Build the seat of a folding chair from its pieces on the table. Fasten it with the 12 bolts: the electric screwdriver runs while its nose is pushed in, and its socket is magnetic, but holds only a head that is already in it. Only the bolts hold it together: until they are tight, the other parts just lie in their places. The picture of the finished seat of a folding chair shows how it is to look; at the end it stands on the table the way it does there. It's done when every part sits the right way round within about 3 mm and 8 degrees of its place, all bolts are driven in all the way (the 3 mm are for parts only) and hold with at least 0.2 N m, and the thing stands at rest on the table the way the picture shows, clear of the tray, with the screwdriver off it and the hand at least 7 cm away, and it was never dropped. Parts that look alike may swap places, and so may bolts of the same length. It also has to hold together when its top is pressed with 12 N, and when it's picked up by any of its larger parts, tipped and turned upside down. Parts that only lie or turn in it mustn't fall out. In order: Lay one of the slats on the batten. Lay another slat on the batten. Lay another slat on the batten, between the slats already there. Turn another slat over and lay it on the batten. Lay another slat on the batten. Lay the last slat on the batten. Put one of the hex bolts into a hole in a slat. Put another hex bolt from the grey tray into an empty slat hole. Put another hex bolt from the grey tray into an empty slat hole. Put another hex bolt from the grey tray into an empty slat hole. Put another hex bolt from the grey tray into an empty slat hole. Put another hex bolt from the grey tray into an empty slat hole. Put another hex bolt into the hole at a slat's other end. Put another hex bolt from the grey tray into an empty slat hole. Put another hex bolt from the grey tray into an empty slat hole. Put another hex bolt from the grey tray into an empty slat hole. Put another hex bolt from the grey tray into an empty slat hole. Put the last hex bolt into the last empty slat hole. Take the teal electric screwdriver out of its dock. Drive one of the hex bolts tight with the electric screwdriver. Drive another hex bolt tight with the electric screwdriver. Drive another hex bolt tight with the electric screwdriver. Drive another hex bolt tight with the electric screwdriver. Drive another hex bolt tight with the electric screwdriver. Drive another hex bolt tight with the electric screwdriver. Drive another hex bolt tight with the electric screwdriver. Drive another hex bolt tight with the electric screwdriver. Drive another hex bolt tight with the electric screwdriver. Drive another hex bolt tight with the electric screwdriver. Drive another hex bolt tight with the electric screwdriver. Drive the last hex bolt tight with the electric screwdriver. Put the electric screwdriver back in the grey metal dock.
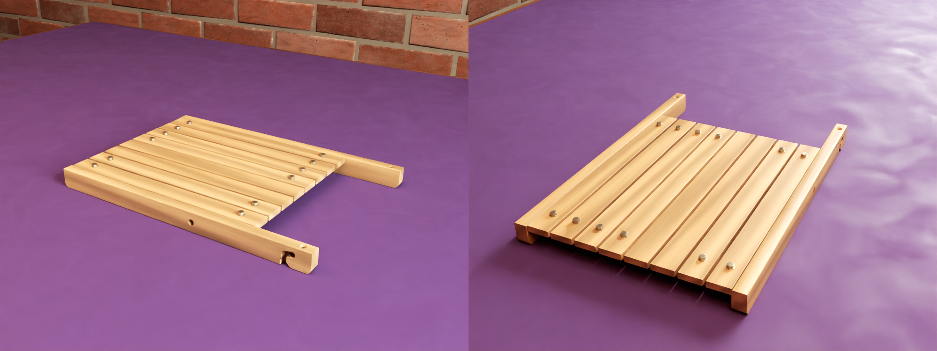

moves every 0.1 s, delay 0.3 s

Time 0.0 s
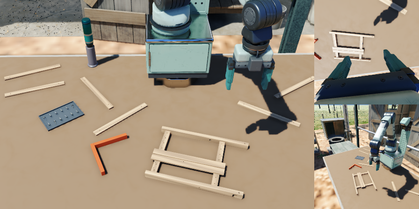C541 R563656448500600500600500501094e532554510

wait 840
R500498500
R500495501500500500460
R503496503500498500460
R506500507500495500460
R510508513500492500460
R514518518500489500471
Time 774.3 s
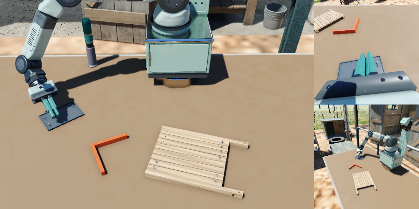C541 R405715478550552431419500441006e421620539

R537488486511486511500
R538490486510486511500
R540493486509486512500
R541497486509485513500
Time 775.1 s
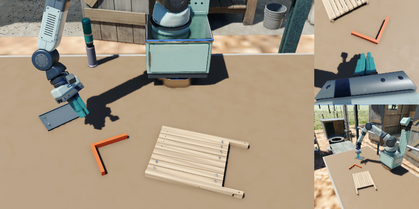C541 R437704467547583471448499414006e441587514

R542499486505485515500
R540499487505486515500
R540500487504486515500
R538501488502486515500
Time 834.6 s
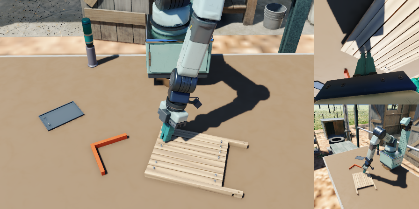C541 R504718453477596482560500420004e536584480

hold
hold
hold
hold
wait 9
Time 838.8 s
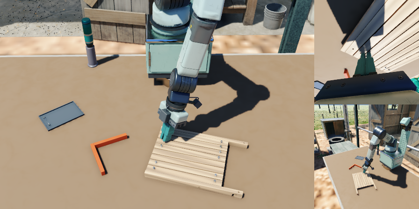C541 R504718453477596482560500420004e536584480

hold
hold
hold
hold
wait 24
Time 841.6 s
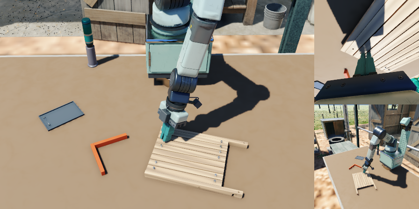C541 R504718453477596482560500420004e536584480

hold
hold
hold
hold
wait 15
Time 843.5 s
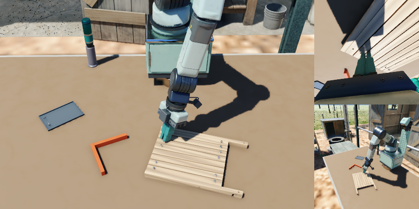C541 R504718453477596482560500420004e536584480

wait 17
R500500500500500500514
R500500500500500500508
hold
R500499500
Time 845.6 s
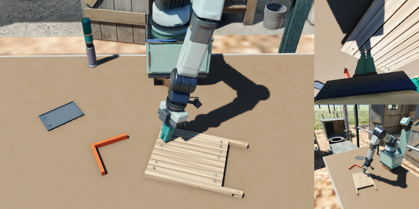C541 R504718453477596482560500420004e536584480

R500497500
R499493500
R498490500501499499500
R493488502502496498500
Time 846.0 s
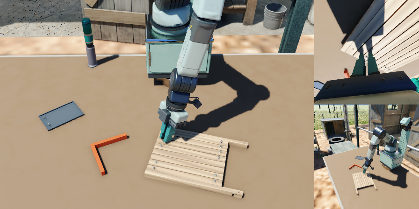C541 R504718453477596482560500420012e536584480

R485487503504493496500
R476488504507490493500
R469489505509487491500
R462490506511484490500
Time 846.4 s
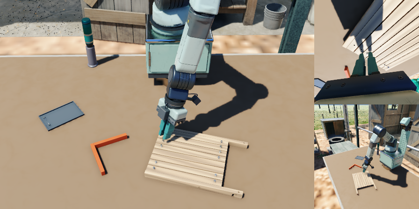C541 R503714453478596483562500421012e532580482

R459492507512483489500
R456493507513482490500
R456493508514481491500
R453495508516481491500
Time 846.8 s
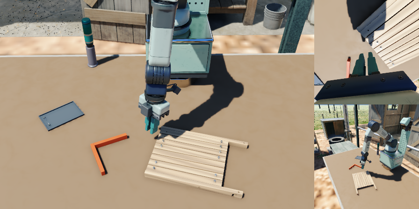C541 R490709455492599493576501435012e502574484

R453498508516481492500
R451499509517481494500
R452498508518480495500
R452498507519480497500
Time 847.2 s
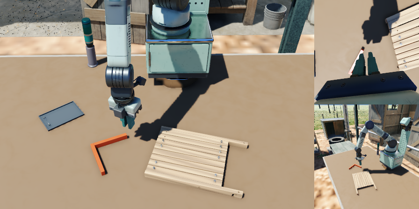C541 R471706458506599514591501459012e472578491

R451499508519480498500
R451500508519479500500
R452501506519479502500
R452503506519479503500
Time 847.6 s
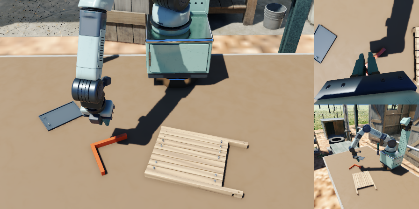C541 R449706461505591541599500488012e462591489

R451506506519479505500
R452509505518479506500
R454513505518479507500
R460515504515481507500
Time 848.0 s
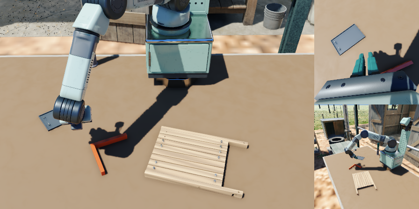C541 R428706464488576564598500519012e460607482

R470516502511486506500
R480514500507490505500
R490511500504494503500
R496506500501497502500
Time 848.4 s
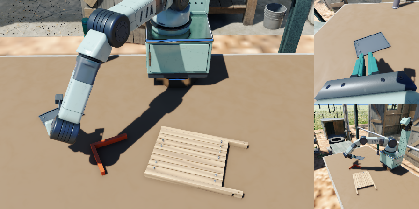C541 R408711467462556574589499546012e462625477

hold
hold
hold
R500500500
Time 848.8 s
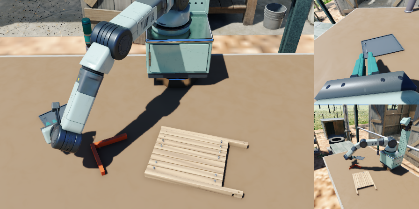C541 R403715467453549574584500554012e463634477

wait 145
R499501501
R498502503
R495503507
R492504511
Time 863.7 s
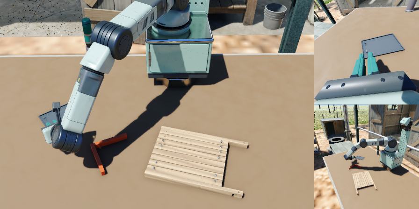C541 R403715467452549573584500554012e464634476

R491505514
R490506515
R490506515
R492506513
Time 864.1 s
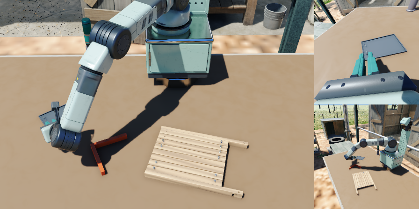C541 R401717470452549573584500554012e462633477

R494505509
R497505505
R498504502
R499503500
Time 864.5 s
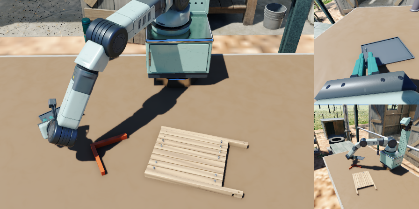C541 R396719476452549573584500554012e459633479

R500502500
hold
R501501500500500500496
hold
